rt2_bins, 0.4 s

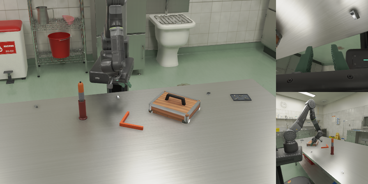R 308 146 101, -53 36 -77, -33 -92 -21, 35. Base. Camera 2076 449 1005, -88 -11 -47, -14 99 1

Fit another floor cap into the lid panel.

0 126 112 116 133 155 79 166 128 128 128
